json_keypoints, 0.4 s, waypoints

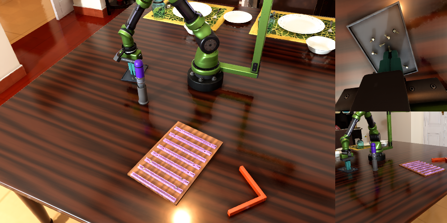R 72 -348 17, -6 1 -100, 2 100 1, 5. Camera 1064 321 819, -66 -33 -68, -41 91 -4
{"arm": {"points": [79.1, -348.6, 136.7, 71.7, -360.1, 16.8, 72.2, -334.9, 17.0]}}

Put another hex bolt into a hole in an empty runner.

{"arm": {"points": [79.1, -348.6, 139.2, 71.7, -360.0, 19.3, 72.2, -335.0, 19.5]}}
